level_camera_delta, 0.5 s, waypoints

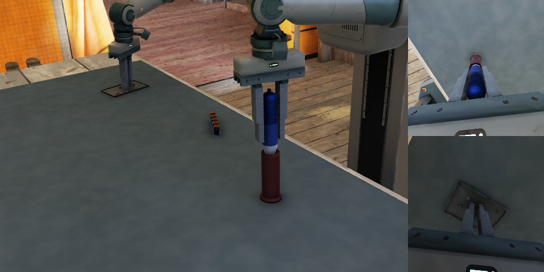R -315 557 1666, -8 100 4, -44 0 -90, 10. L 107 420 893, 1 100 0, -97 1 -26, 33. Base. Camera 573, -3 42 91, 100 6 0

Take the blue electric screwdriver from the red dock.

R498501501500500500501 L500411500500501501490 B500500500
